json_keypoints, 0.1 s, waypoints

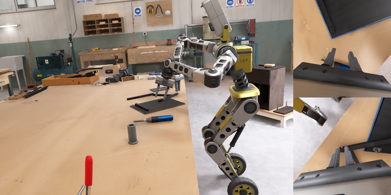R 375 -72 51, 0 0 -100, 56 83 0, 16. L 471 326 110, 35 7 -93, -94 -2 -35, 40. Base. Camera 317 1846 521, 15 -95 -26, -99 -13 -8
{"right": {"points": [375.2, -72.2, 170.6, 365.2, -87.4, 50.6, 385.6, -57.2, 50.6]}, "left": {"points": [429.3, 316.8, 222.2, 443.2, 325.2, 99.6, 499.3, 326.2, 120.7]}, "base": [0.0, 0.0, 0.000]}

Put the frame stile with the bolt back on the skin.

{"right": {"points": [374.7, -72.1, 170.5, 364.6, -87.1, 50.5, 385.1, -57.0, 50.6]}, "left": {"points": [435.0, 284.6, 221.3, 444.9, 281.9, 98.1, 498.1, 302.7, 116.5]}}
